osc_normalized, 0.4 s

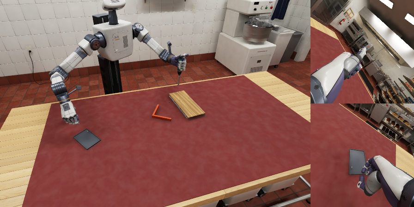R 468 -623 74, 1 20 -98, 92 -39 -7, 1, tips 17 35 106, 19 59 108, 7 44 74, -10 41 66, -22 39 59. L 744 -20 332, 54 -84 5, -84 -54 -6, 0, tips 66 -95 79, 22 -45 77, 5 -42 76, -11 -39 75, -29 -45 76. Base. Camera 1396 -901 833, -56 57 -59, 72 70 0

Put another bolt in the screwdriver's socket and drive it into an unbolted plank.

[0.072, 0.042, -0.032, 0.078, -0.025, -0.566, 0.97, 0.000, 0.000, 0.000, 0.000, 0.000, 0.000, 0.000, 0.000, 0.000, 0.000, 0.000, 0.000, 0.000, 0.000, 0.000, 0.000, 0.000, 0.000, 0.000, 0.000, 0.000, 1.00, 0.000, 0.000, 0.000, 0.000, 0.000, 0.000, 0.000, 0.000, 0.000, 0.000, 0.000, 0.000, 0.000, 0.000, 0.000, 0.000, 0.000, 0.000]
